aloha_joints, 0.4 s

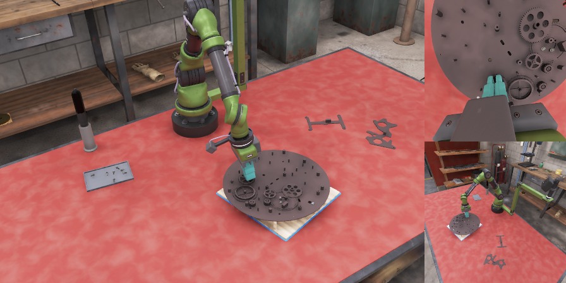R joints 11 27 2 109 -2 51 -108, 402 -32 63, 4 15 -99, 98 -22 1, 6. Camera 1238 -579 917, -72 37 -59, 50 87 -6
[0.196, 0.463, 0.040, 1.909, -0.035, 0.897, -1.893, 0.06]

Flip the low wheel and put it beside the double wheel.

[0.183, 0.454, 0.026, 1.922, -0.014, 0.879, -1.822, 0.00]
